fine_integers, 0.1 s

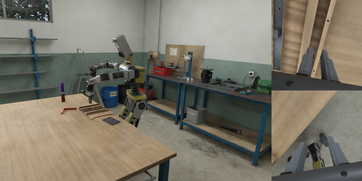R 370 -314 172, 0 0 -100, -35 -94 0, 42. L 454 -23 67, 0 0 -100, 26 -97 0, 17. Base. Camera 723 1957 708, -36 -90 -25, -93 36 3
37018,-31440,17207,-30876,5622,64,4249,45365,-2297,6690,31145,4045,45,1698,0,0,0

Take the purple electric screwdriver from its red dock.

37017,-31423,17219,-30881,5622,62,4249,44673,489,8634,31145,4051,6,1698,0,2,-1
